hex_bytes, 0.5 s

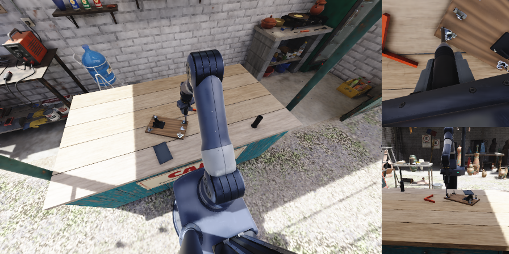R -39 676 605, -9 99 13, -82 0 -57, 33. Base. Camera 1604, 0 82 57, 100 0 0

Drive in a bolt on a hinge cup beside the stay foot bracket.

804801812800800800FFF800800800
